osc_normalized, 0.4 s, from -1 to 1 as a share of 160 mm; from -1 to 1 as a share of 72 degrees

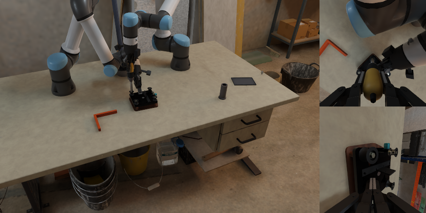R 341 -4 820, 72 -6 -69, 69 -5 72, 0. L 339 -53 987, -6 -3 -100, -64 77 1, 34. Camera 1672 -469 1715, -74 33 -59, 40 91 1

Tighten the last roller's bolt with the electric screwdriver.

[0.000, 0.000, 0.000, 0.000, 0.000, 0.000, 1.00, 0.001, -0.002, -0.004, 0.000, 0.000, 0.000, 0.43]
